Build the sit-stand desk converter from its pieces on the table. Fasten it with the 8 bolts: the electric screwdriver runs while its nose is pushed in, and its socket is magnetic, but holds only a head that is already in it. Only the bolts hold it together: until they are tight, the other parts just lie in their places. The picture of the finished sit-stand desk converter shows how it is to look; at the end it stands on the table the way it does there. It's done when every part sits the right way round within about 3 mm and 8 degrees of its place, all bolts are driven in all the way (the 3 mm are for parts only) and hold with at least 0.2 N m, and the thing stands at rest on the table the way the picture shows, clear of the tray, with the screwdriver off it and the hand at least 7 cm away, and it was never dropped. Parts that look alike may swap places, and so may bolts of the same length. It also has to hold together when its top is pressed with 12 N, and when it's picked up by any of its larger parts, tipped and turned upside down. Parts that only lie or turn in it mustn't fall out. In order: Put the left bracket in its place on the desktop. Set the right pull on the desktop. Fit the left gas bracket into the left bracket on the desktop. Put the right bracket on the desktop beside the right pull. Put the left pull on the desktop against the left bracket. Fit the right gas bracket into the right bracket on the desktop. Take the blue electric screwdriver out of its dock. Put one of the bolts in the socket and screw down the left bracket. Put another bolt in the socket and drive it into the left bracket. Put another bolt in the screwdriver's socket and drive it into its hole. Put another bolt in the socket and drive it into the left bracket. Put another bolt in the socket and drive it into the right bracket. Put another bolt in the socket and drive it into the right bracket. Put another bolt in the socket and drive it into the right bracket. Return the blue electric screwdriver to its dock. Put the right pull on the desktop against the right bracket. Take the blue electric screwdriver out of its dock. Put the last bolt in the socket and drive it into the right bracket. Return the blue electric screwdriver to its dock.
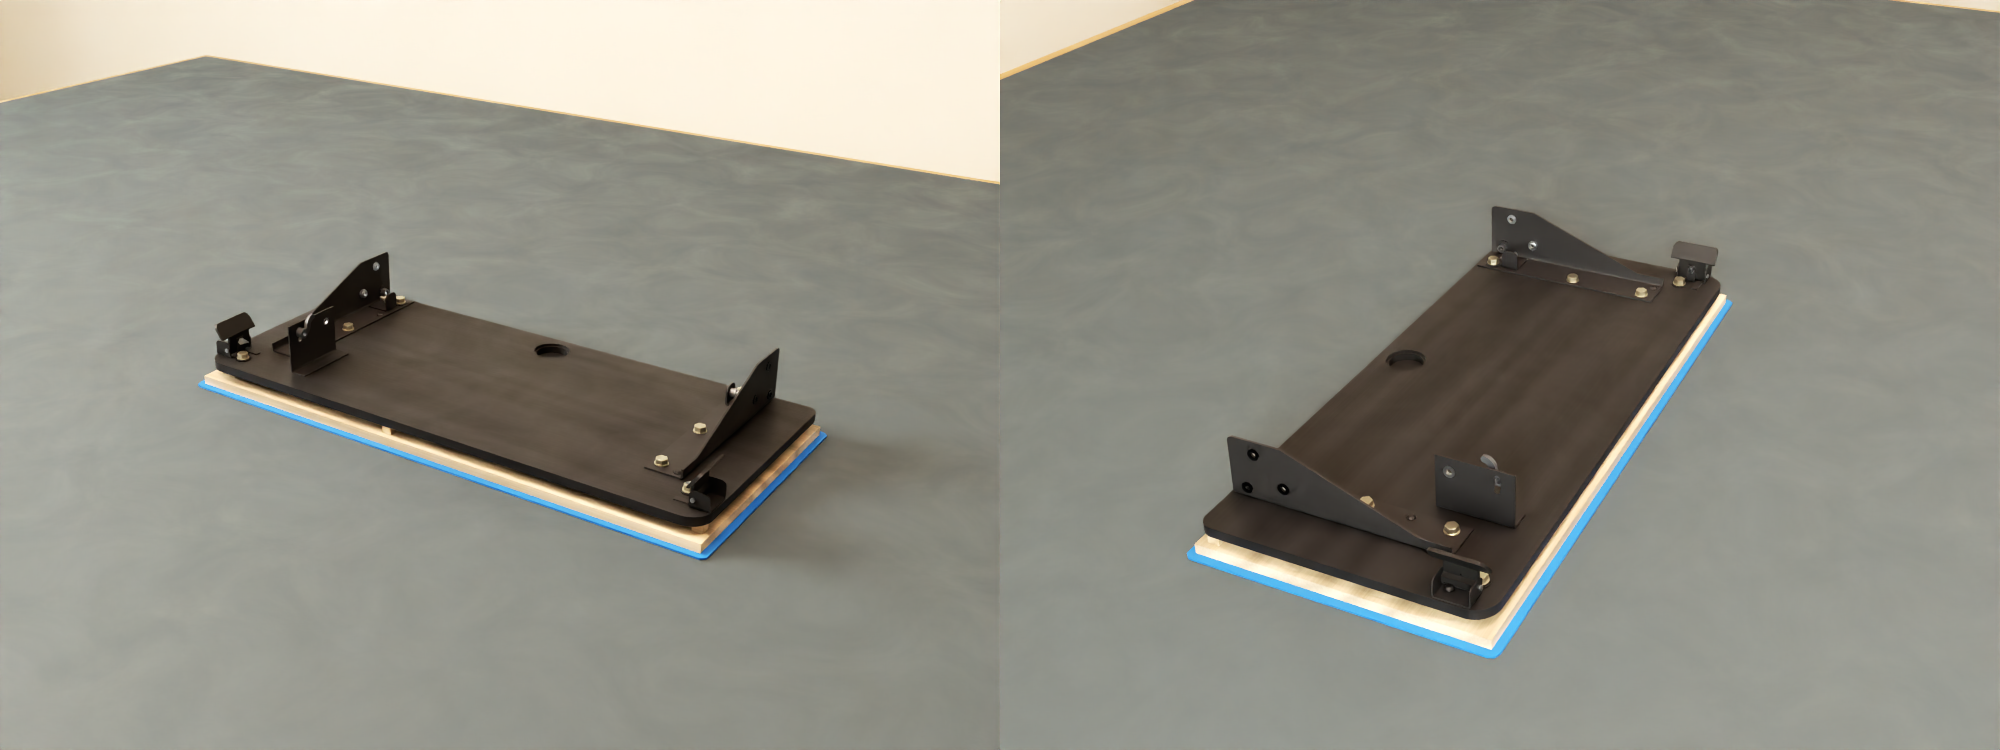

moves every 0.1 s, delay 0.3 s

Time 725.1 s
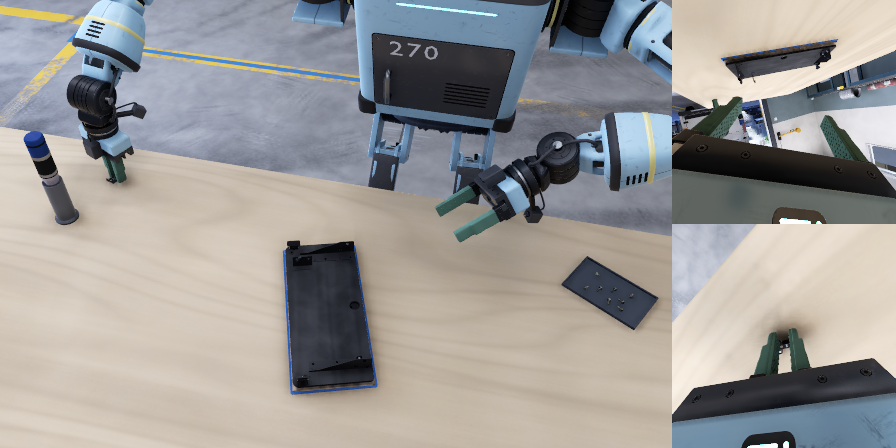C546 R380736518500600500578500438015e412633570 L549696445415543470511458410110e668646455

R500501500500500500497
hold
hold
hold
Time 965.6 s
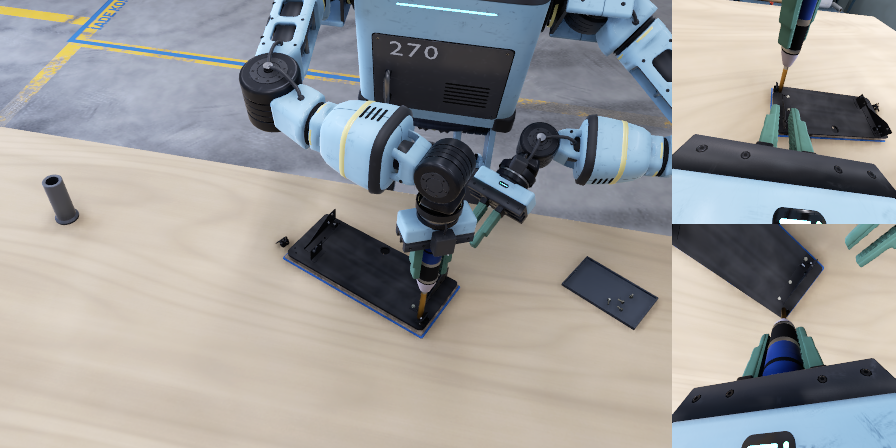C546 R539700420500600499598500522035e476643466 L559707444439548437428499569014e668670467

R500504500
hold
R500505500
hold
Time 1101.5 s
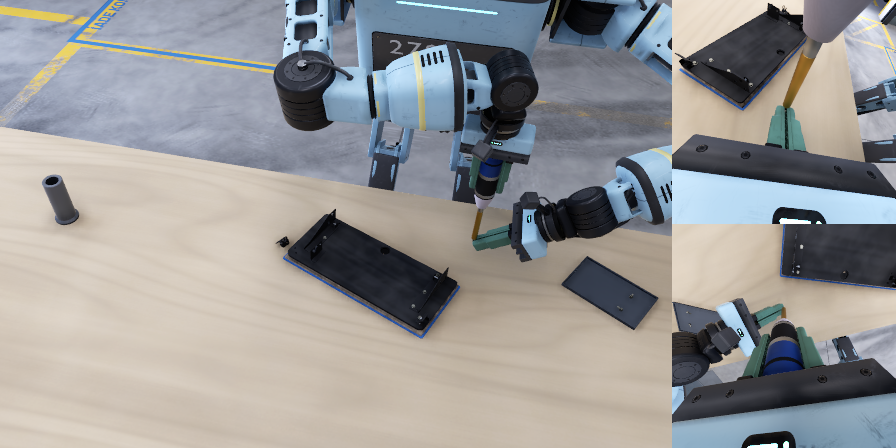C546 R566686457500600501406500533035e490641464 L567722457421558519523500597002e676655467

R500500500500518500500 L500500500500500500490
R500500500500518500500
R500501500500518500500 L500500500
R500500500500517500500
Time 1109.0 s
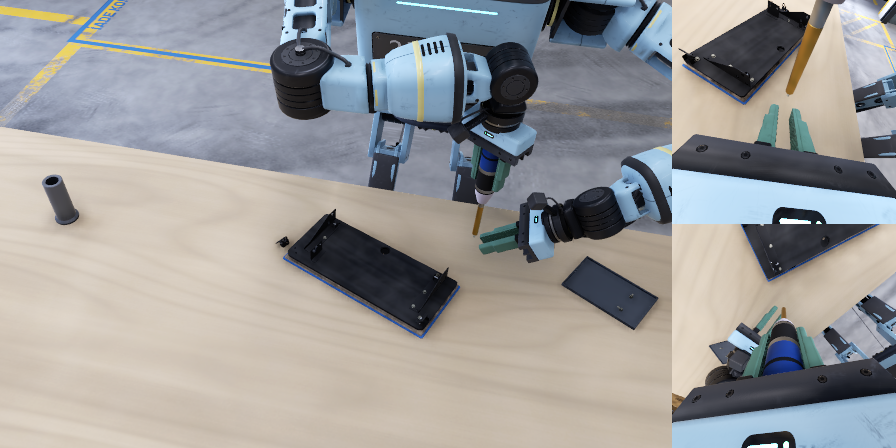C546 R566683458502600501432500573035e488635464 L571722456421558519524501597017e678654469

R466501501500482500500 L512493494482516500500
R459502502500479500500 L514493493479519500500
R455501502500477501500 L516493494477521500500
R452500502500475501500 L516494494477522500500
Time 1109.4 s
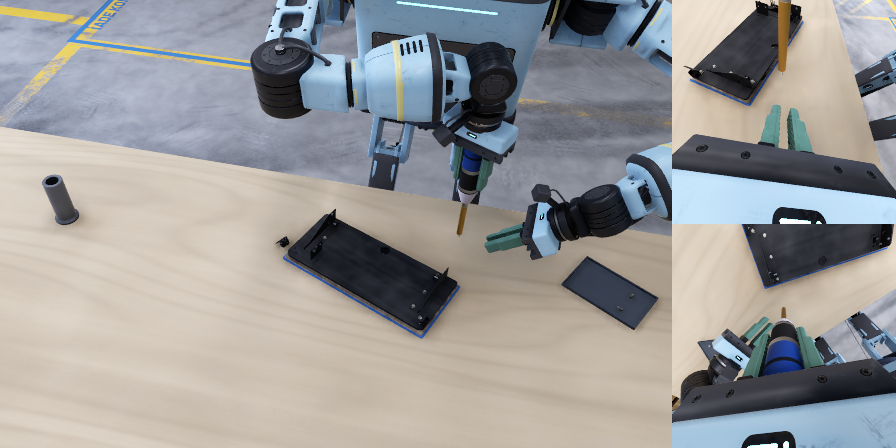C546 R557684458502600501421501561035e481635465 L574720455424561520537517591012e679652470

R452500502500475500500 L516496494478523500500
R453501502500475500500 L516497494479524500500
R454501503500475501500 L516499493479524500500
R454500503500475501500 L516500492479524501500
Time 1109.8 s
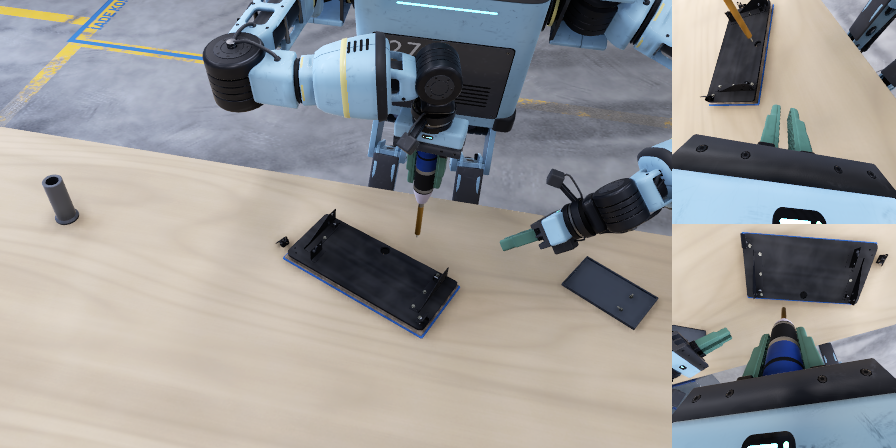C546 R536684459501600501404501529035e462636469 L581718452430569521563544564012e682649472

R453500502500475501500 L516500493480525501500
R453500502500475501500 L516500494481526500500
R455501502501476500500 L516500493481527501500e501494499
R459503502501478500500e471497530 L517501493481527501500
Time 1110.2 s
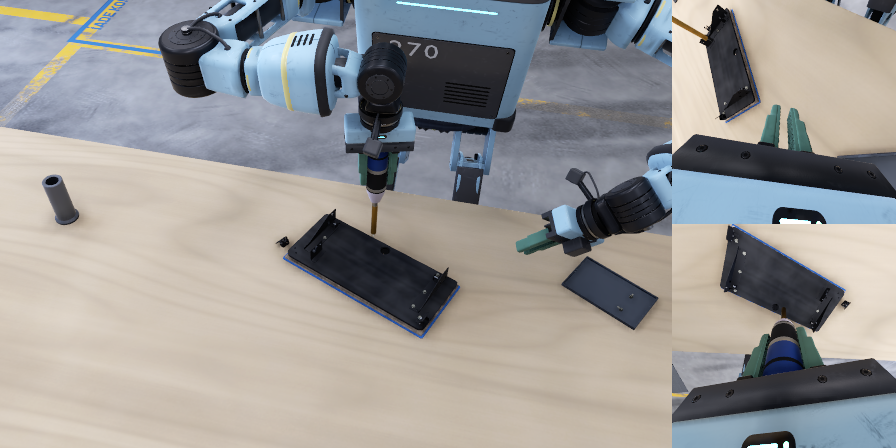C546 R513685460500600501401500486035e440636483 L589717449439576523579560514012e684647473

R466507501500482501500 L518501493482527501500
R474509500499486501500 L518501494483528501500
R483512501500491500500 L517502494484529501500
R490512500500495500500 L517502493484529501500
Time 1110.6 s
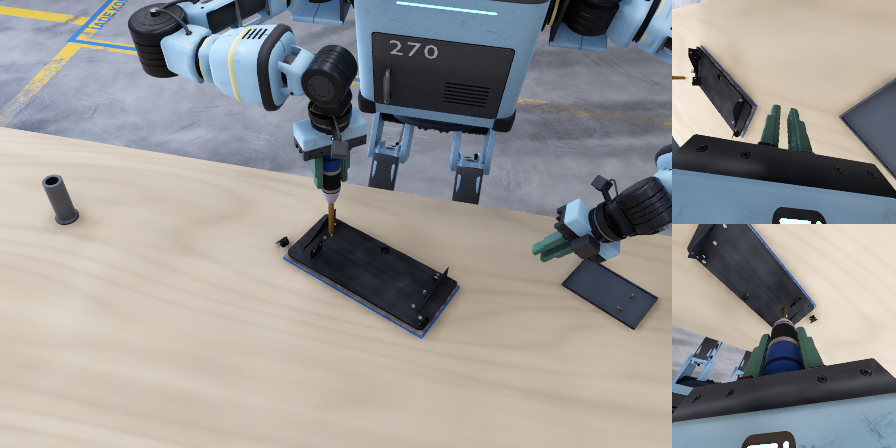C546 R496687461500600501409501457035e429636493 L595717446446581523575559470012e684645473

R495510500 L517502493484530501500
R499507499 L516501493485530501500
R500504500 L516501492487530501500
R500502500 L516501492488530501500
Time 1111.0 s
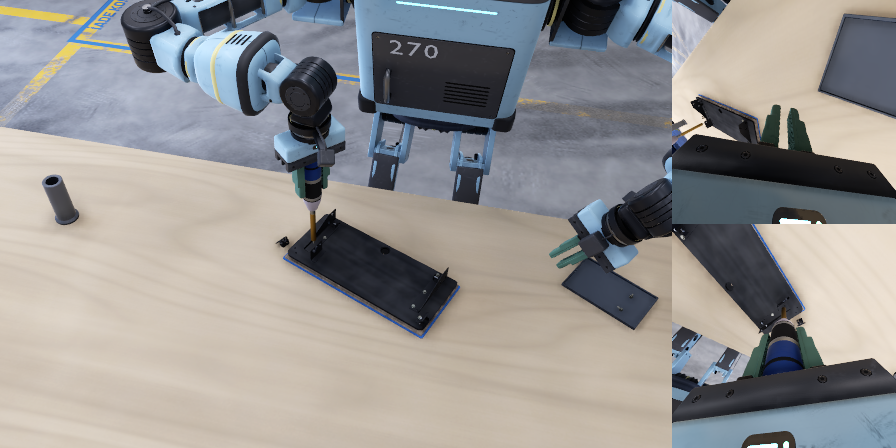C546 R490692461500600501415500447035e424638500 L603718443455586524551547428012e685644474

L516500493488530502500
L517500493488530502500
L517501493489531501500e500496498
L516502493491531501500
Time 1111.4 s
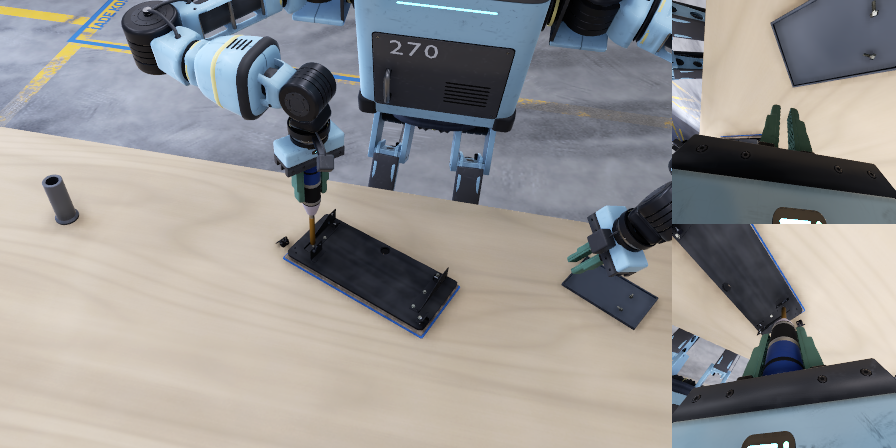C546 R489694461500600501415500447035e424639500 L610718439465590525510530405012e684644474

L516503492491531502500
L516505492492531502500
L516508492493531501500
L516509492493531501500
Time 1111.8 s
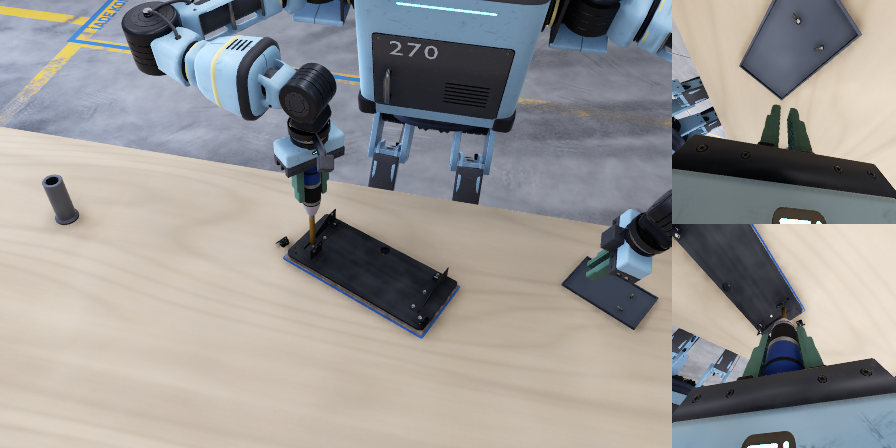C546 R489694461500600501415500447035e424639500 L618719435475594525459513410012e684643473

L516509493494531502500
L516510494495530502500
L514509494496526501500e497499496
L511507495497520501500
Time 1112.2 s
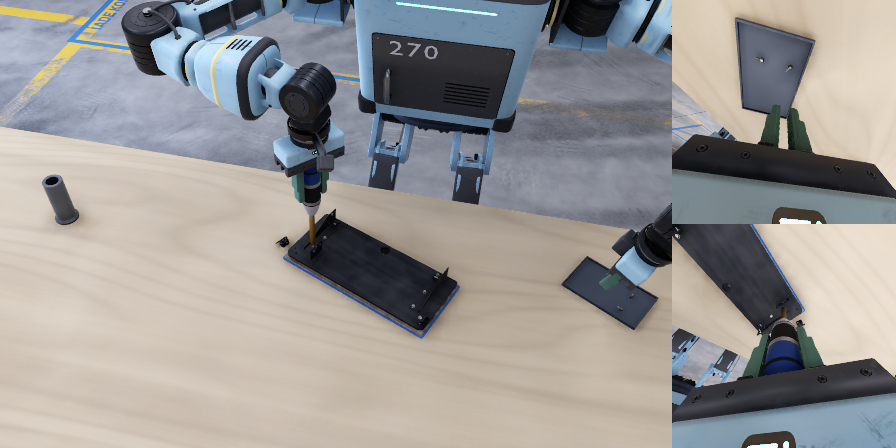C546 R489694461499600501415500447035e424639500 L625723432484596525422503438012e683644472

L508504496498514501500
L505504499499509500500
L502501499499504500500
hold
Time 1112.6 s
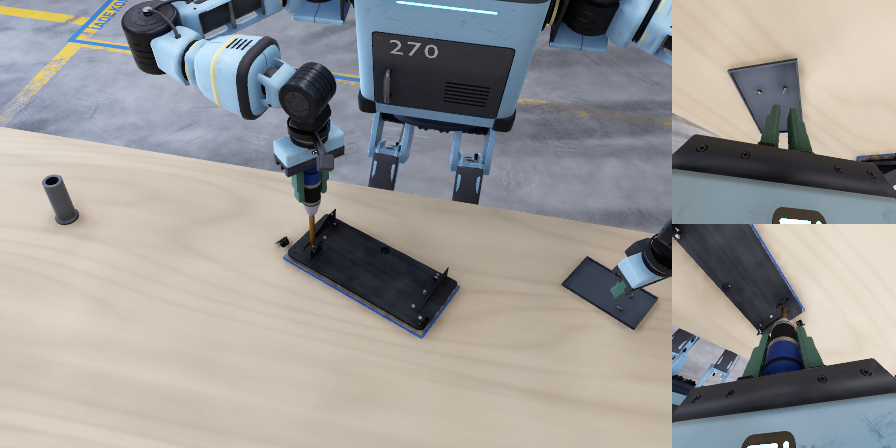C546 R489694461499600501415500447035e424639500 L630726430490596525407500464012e682644471

hold
hold
hold
hold
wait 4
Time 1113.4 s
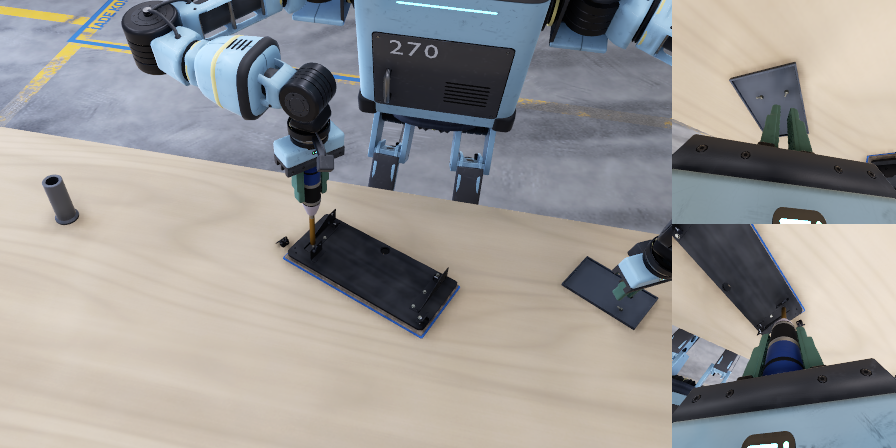C546 R490694461500600501415500447035e424639500 L631726430491597524405499469012e682644471

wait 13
R500500500
R500502501
R500504501
R500505501
R500504500
R500503500
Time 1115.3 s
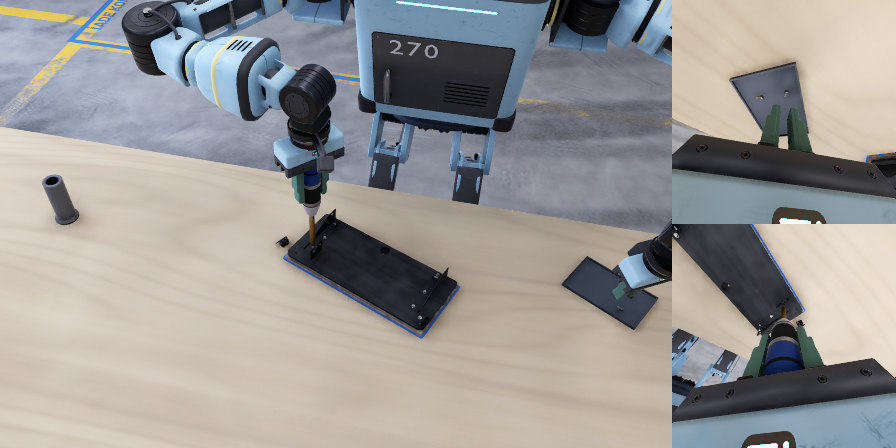C546 R489695461499600501415500447035e424640500 L631726430491597524405499469012e682644471

R500502500
R500501500
hold
R501500500
